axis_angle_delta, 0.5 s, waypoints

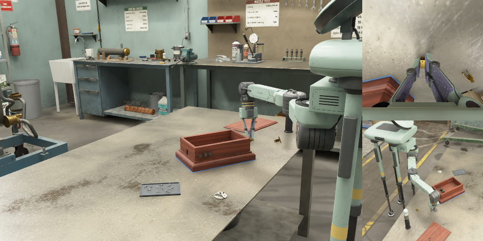R 659 -471 786, -15 19 -97, -78 -63 0, 10. Base. Camera -36 1133 1359, 55 -79 -27, -82 -57 -3

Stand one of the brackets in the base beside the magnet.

position: 0.8 0.0 2.0; rotation: 0.22 -0.74 0.64 11.2; gripper: 0.0
base: 0.0 0.0 0.0
